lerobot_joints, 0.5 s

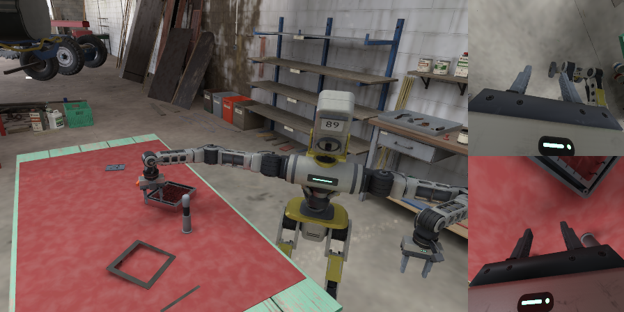R joints 109 102 -101 56 -97 95 97, 195 -734 114, -1 1 -100, -61 79 1, 56. L joints 84 89 -79 132 -87 93 42, 300 340 132, 0 0 -100, 0 -100 0, 56. Torso joints 328. Base. Camera 1256 -15 894, -87 -27 -40, -31 95 3
{"right_j1.pos": 108.8, "right_j2.pos": 102.0, "right_j3.pos": -100.9, "right_j4.pos": 56.0, "right_j5.pos": -97.3, "right_j6.pos": 94.7, "right_j7.pos": 96.6, "right_grip.pos": 51, "left_j1.pos": 83.9, "left_j2.pos": 89.2, "left_j3.pos": -79.5, "left_j4.pos": 131.7, "left_j5.pos": -87.3, "left_j6.pos": 93.3, "left_j7.pos": 42.5, "left_grip.pos": 51, "t1.pos": 327.8, "forward.pos": 0.0, "left.pos": 0.0, "turn_left.pos": 0.0}

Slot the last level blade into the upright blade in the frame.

{"right_j1.pos": 104.7, "right_j2.pos": 89.9, "right_j3.pos": -104.0, "right_j4.pos": 51.1, "right_j5.pos": -90.4, "right_j6.pos": 90.9, "right_j7.pos": 83.7, "right_grip.pos": 51, "left_j1.pos": 83.9, "left_j2.pos": 89.2, "left_j3.pos": -79.5, "left_j4.pos": 131.7, "left_j5.pos": -87.3, "left_j6.pos": 93.4, "left_j7.pos": 42.5, "left_grip.pos": 51, "t1.pos": 327.8, "forward.pos": 0.2, "left.pos": 0.1, "turn_left.pos": 0.0}
